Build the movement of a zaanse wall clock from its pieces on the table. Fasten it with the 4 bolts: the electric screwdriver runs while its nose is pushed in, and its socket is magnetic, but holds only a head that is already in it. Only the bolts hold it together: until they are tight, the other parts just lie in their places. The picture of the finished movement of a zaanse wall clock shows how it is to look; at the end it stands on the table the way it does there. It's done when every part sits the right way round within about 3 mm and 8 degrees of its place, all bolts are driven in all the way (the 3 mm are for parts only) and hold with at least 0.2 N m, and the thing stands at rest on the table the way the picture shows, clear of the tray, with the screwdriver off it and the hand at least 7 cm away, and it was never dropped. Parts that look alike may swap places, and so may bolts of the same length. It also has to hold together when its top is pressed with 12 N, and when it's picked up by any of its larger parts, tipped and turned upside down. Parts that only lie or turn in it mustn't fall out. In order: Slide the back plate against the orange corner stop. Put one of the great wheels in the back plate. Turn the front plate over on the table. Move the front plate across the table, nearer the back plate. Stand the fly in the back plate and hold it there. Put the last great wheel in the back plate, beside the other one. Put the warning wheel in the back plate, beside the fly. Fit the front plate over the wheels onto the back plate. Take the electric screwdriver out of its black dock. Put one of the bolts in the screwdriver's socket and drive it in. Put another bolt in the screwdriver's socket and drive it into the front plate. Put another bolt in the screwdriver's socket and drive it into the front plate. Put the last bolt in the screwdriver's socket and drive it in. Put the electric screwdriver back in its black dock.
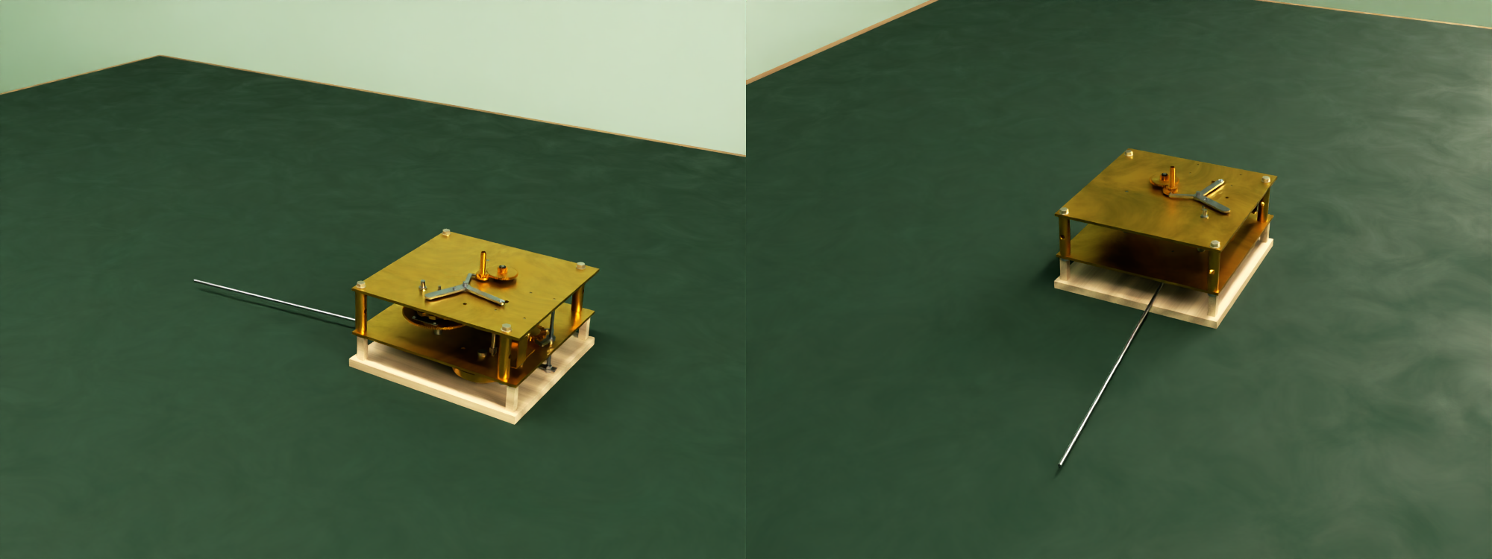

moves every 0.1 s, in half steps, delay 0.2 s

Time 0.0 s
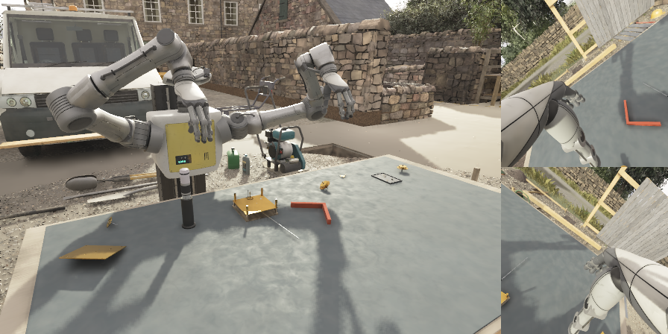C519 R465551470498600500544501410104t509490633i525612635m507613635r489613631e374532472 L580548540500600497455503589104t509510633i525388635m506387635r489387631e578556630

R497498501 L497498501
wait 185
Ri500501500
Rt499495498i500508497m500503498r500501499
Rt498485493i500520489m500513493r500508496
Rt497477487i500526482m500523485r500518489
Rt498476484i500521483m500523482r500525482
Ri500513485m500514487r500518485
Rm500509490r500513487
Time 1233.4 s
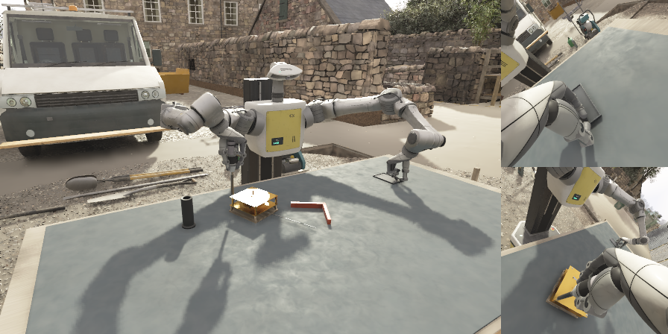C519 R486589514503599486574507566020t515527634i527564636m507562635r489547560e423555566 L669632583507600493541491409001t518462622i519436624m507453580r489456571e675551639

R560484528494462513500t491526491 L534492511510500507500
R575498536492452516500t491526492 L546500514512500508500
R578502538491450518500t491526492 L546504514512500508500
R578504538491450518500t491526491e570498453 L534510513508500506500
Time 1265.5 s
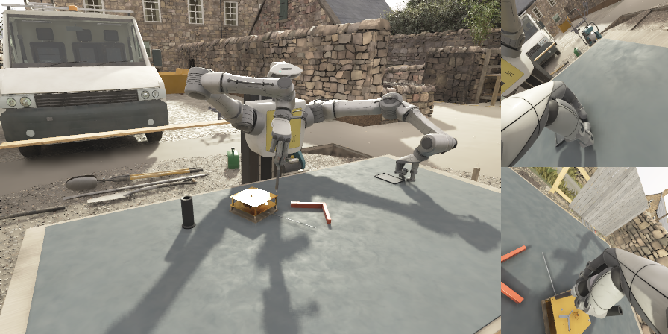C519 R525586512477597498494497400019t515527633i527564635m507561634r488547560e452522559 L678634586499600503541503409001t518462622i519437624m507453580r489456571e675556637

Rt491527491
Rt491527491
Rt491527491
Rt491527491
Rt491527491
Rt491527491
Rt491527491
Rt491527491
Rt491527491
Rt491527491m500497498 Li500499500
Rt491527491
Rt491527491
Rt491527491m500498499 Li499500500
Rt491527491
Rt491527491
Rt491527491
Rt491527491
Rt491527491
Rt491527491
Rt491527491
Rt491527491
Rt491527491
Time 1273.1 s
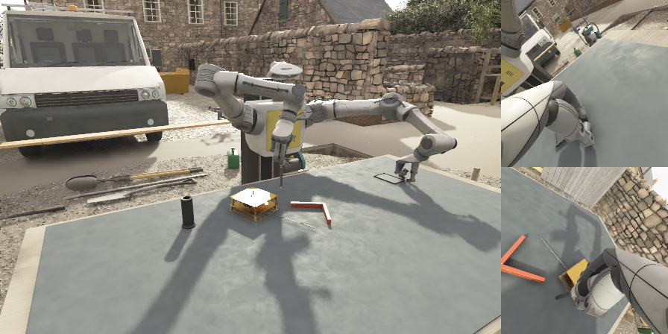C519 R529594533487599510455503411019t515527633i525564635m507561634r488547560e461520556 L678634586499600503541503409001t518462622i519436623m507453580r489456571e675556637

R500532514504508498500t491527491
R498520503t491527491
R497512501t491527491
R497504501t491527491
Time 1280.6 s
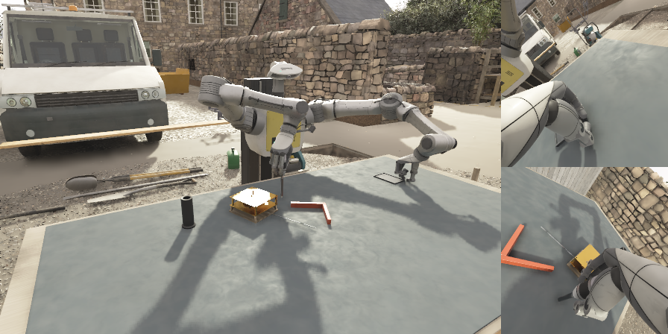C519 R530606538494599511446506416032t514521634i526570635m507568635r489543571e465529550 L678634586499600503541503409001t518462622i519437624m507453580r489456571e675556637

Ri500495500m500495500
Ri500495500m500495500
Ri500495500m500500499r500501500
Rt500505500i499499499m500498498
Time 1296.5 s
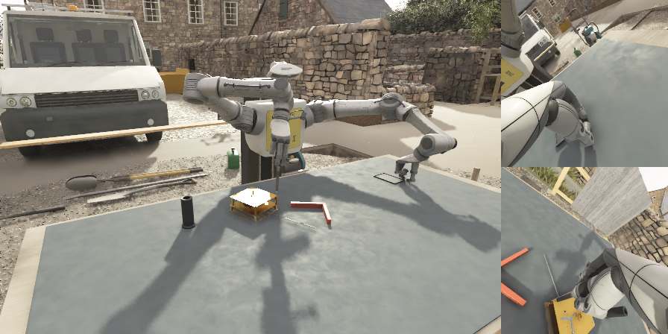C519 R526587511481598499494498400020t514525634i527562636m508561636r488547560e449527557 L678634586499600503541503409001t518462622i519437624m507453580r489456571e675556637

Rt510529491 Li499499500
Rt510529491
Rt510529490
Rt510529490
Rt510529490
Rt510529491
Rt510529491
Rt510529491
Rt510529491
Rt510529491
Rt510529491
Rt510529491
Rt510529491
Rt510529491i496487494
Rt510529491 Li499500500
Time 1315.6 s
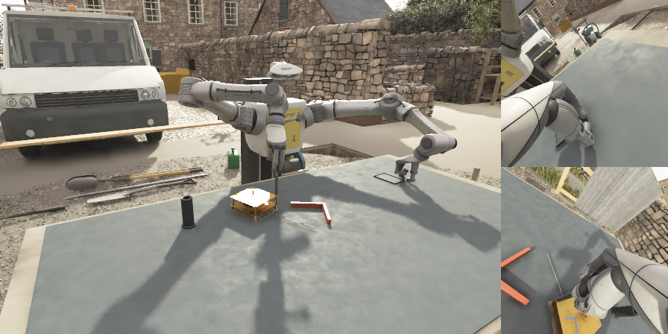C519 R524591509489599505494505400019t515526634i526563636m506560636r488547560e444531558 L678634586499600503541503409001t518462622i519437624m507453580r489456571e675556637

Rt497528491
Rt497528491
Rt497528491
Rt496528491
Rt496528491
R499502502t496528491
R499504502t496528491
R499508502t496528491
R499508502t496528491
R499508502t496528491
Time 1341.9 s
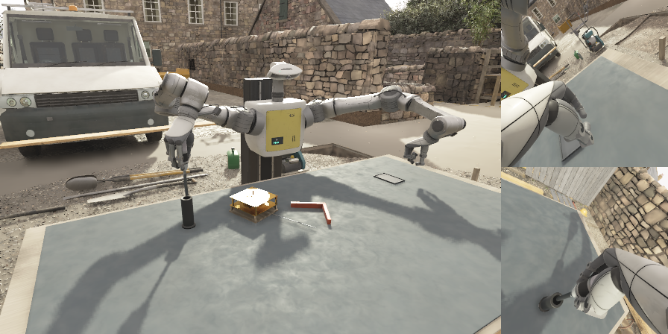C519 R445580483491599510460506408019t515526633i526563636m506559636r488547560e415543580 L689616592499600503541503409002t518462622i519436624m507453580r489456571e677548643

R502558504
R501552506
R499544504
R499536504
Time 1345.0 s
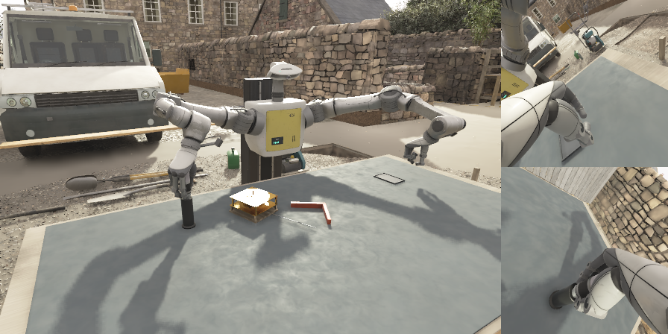C519 R445605483491599510460506408021t514525634i526564635m506561636r488547560e413546581 L689616592499600503541503409002t518462622i519436624m507453580r489456571e677549643

Rt500498500i500503500m500503500
Rt499496500i500509500m500508499r500499502
Rt499493501i500515500m500516499r501496505
Rt498490500i500516500m500518499r501498506
Rt498490500i499512500m500518499r501497507
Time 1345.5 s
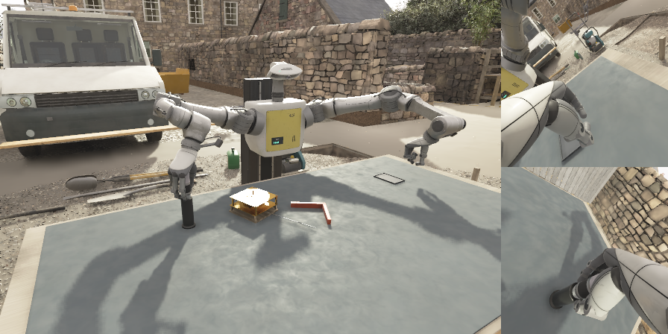C519 R445606483491599510460506408030t514521634i526570635m506566635r489546561e413546581 L689616592499600503541503409002t518462622i519436624m507453580r489456571e677549643

R501498503t498488500i499509500m500512500r500499509
Rt499495500i500504500m500506500r500500509
Rt500499500i500502500m500501501r500501505
Rt501503500r500501500
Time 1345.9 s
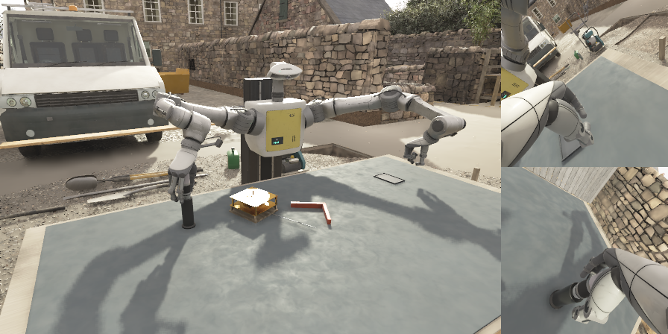C519 R445606483491599510460506408061t512508634i525586635m506587635r489543571e413546581 L689616592499600503541503409002t518462622i519436624m507453580r489456571e677548643

Rt501503500r500500497
Rt501503500
Rt500503500
hold
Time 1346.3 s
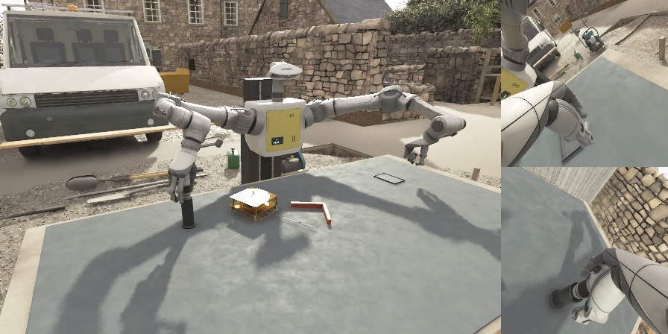C519 R445606484491599510460506408060t512510634i526586635m506587636r489544572e413546581 L689616592499600503541503409002t518462622i519436624m507453580r489456571e677548643

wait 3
R501490503
R502482504
R502466504
R501452503t500501500
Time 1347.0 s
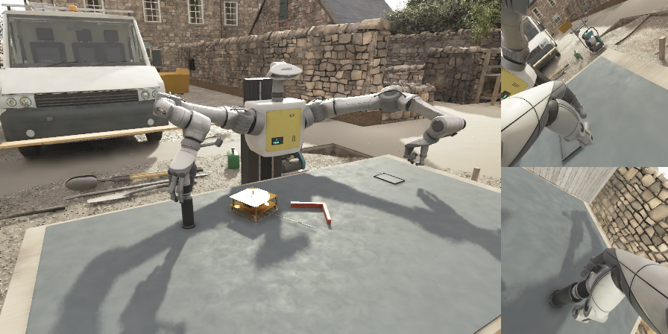C519 R445605484491599510460506408057t512513634i525586635m506587636r489544571e413546581 L689616592499600503541503409002t518462622i519436624m507453580r489456571e677548643

R498438503t500502500e507488497
R498428503
R501424503
R502428504
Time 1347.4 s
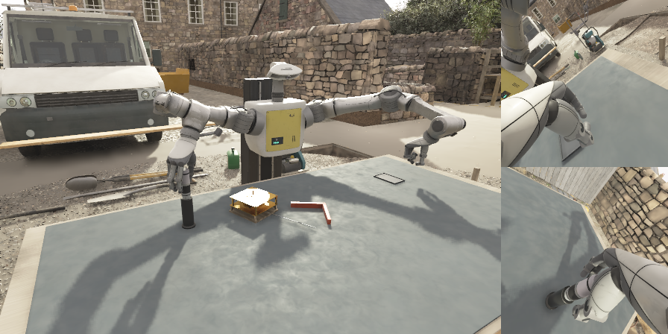C519 R445594484491599510460506408056t513514634i525586635m506587636r489544571e413545581 L689616592499600503541503409002t518462622i519436624m507453580r489456571e677549643

R502436501
R502444501
R502460504
R502474504
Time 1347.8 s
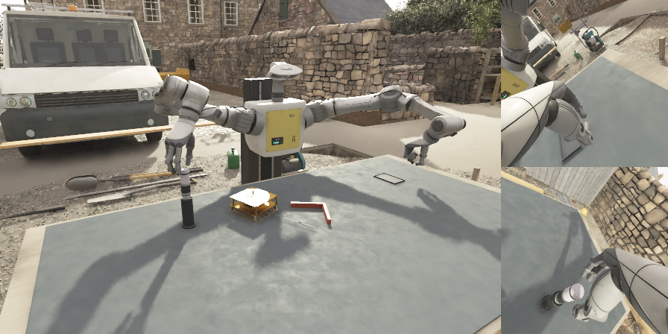C519 R445580484491599510460506408056t513515634i525586635m506587636r489544571e414543580 L689616592499600503541503409002t518462622i519436624m507453580r489456571e677549643

R501488503
hold
hold
hold
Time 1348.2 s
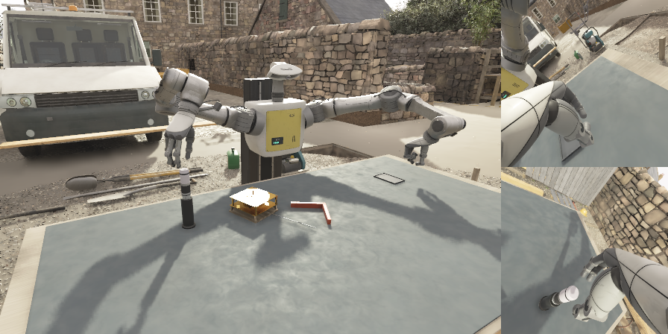C519 R445576484491599510460506408056t513515634i525586635m506587636r489544571e415542580 L689616592499600503541503409002t518462622i519436624m507453580r489456571e677549643

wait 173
R498496506
R496494517
R493492536
R489488560
R487486578502502501500
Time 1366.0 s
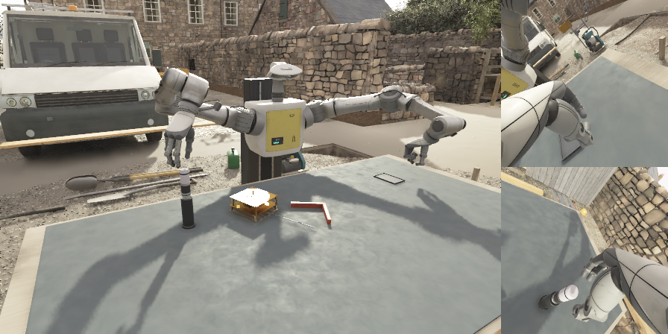C519 R445576485491599510460506408056t513515634i525586635m506587636r489544571e415542581 L689616592499600503541503409002t518462622i519436624m507453580r489456571e677549643

R490486587504506501500
R498492583508512498500
R508500568517522497500
R516510552523532498500
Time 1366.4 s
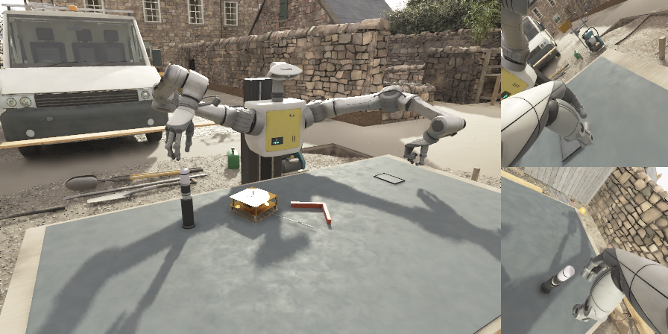C519 R442573500491599511458506409056t513515634i525586635m506587636r489544571e409540592 L689616592499600503541503409002t518462622i519436624m507453580r489456571e677549643

R525522541528540497500
R530528537531544497500
R530530537532546495500
R529530536531544494500e525500456
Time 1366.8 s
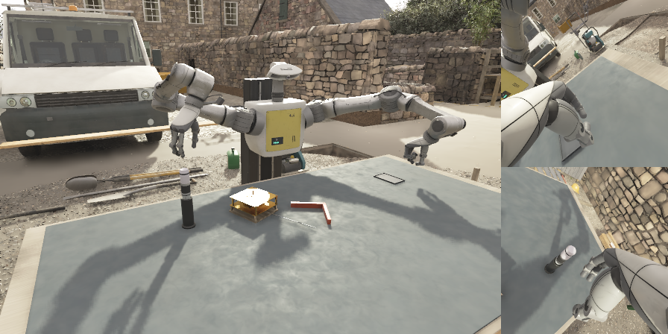C519 R445576512497597526440519422056t513515634i525586635m506587636r489544571e409540591 L689616592499600503541503409002t518462622i519436624m507453580r489456571e677549643

R523526527525536495500e522488471
R519518522518528495500e519482482
R517514521516524494500
R518518524519530493500e513488487
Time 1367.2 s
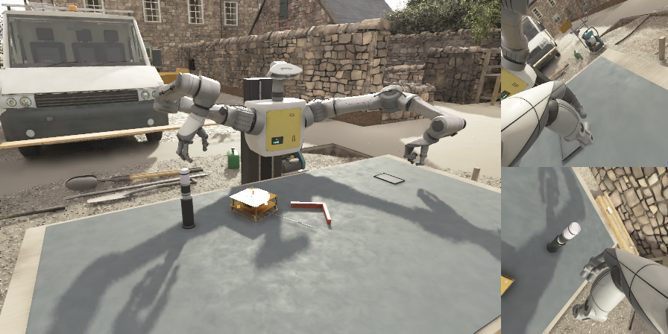C519 R450583520511589544422535449056t513515634i525586635m506587636r489544571e413540583 L689616592499600503541503409002t518462622i519436624m507453580r489456571e677548643

R520530531522538488500
R524536536524544485500
R524544540525546481500
R524546540522546478500
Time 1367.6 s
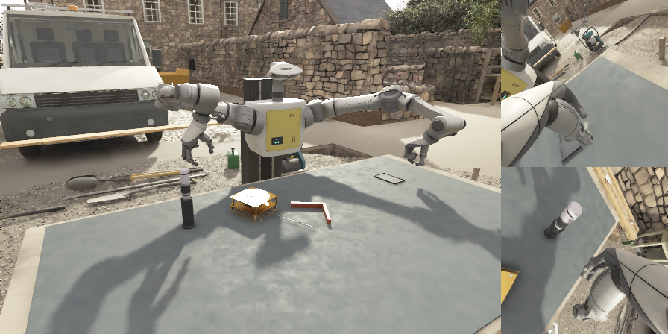C519 R455588526527582551415545473056t513515634i525586635m506587636r489544571e415538582 L689616592499600503541503409002t518462622i519436624m507453580r489456571e677548643

R524546540520546477500
R527546539519548475500
R525546541518548473500
R524548543513548473500
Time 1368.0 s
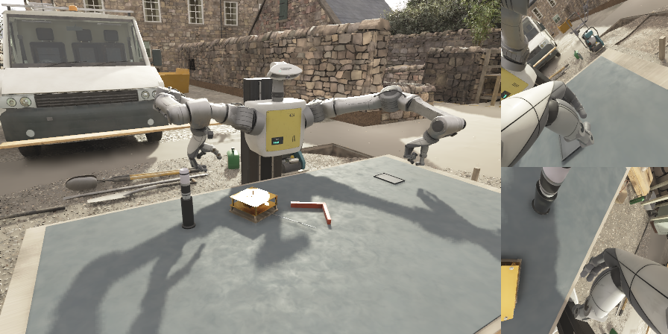C519 R462598535555567549420559510056t513515634i525586635m506587636r489544571e412542585 L689616592499600503541503409002t518462622i519436624m507453580r489456571e677548643

R525552546510548471500
R527552547508546470500
R525554546507546468500
R525552546506546470500
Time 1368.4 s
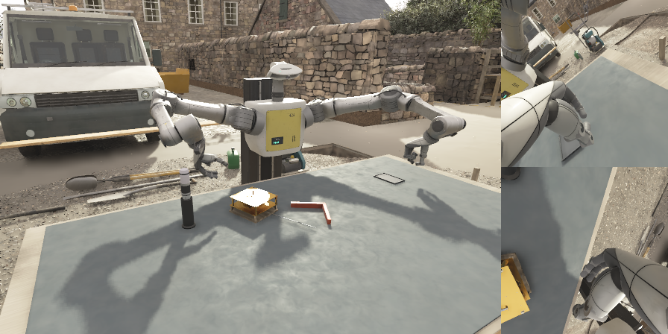C519 R469608544581549532441570542056t513515634i525586635m506587636r489544571e406546594 L689616592499600503541503409002t518462622i519436624m507453580r489456571e677548643

R523546544505544472500
R519536537503536478500
R512524525500524486500
R507512514500514493500e497494515
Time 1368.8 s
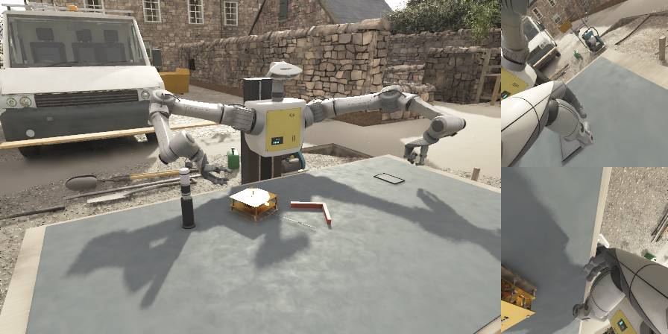C519 R476618552596529505474576560056t513515634i525586635m506587636r489544571e400548608 L689616592499600503541503409002t518462622i519436624m507453580r489456571e677548643

hold
R501500503
hold
hold
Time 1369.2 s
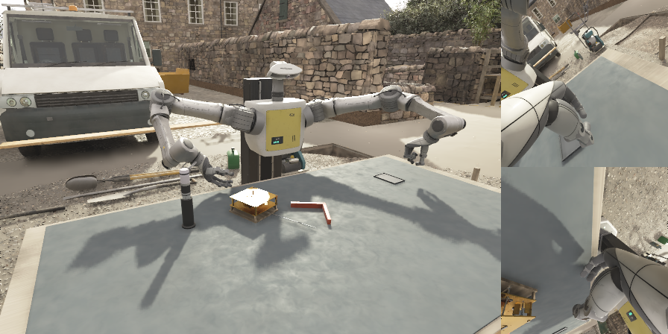C519 R478622555597522493487577563056t513515634i525586635m506587636r489544571e399548613 L689616592499600503541503409002t518462622i519436624m507453580r489456571e677548643

hold
hold
hold
hold
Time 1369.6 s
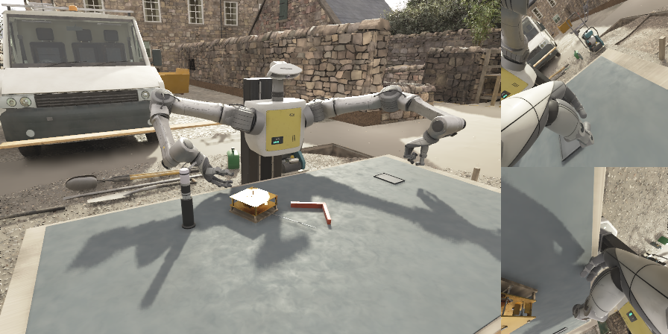C519 R478622555597522493487577563056t513515634i525586635m506587636r489544571e399548613 L689616592499600503541503409002t518462622i519436624m507453580r489456571e677548643

hold
hold
hold
hold
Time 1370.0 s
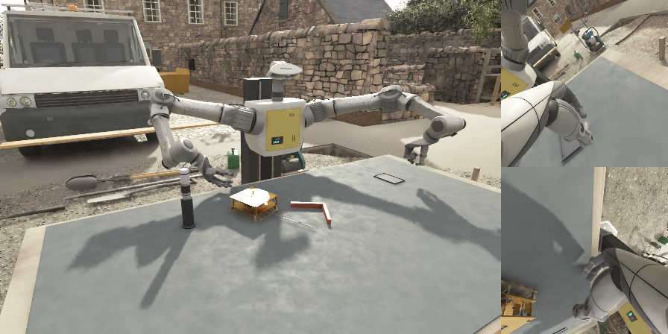C519 R478622555597522493487577563056t513515634i525586635m506587636r489544571e399548613 L689616592499600503541503409002t518462622i519436624m507453580r489456571e677548643

done
